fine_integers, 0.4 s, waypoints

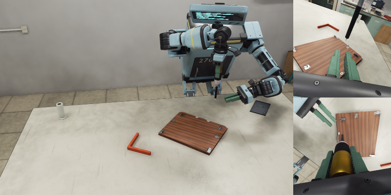R 549 -114 351, 0 1 -100, 87 -50 0, 35. L 553 -48 192, 0 -97 -26, -100 -1 7, 11. Base. Camera 1791 -573 995, -85 6 -52, 8 100 -3
54875,-11400,35109,-27150,-15722,-87,3469,55343,-4782,19188,14357,-13397,10241,1098,0,0,0

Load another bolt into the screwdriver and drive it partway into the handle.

52806,-19701,30482,-27140,-15704,-42,2476,52990,267,18644,17570,-10151,7011,1098,6,-18,-2
